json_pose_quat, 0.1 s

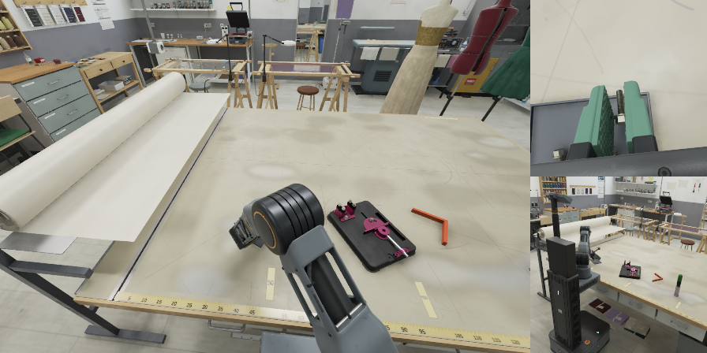R 546 223 819, 73 -29 -62, -40 -92 -4, 13. Base. Camera 25 175 1502, 76 7 -64, 9 -100 0
{"arm": {"position": [0.546, 0.223, 0.819], "rotation": [0.070, 0.878, -0.192, 0.432], "gripper": 0.013}, "base": [0.000, 0.000, 0.000]}

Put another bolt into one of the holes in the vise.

{"arm": {"position": [0.543, 0.174, 0.839], "rotation": [0.052, 0.889, -0.244, 0.384], "gripper": 0.007}}
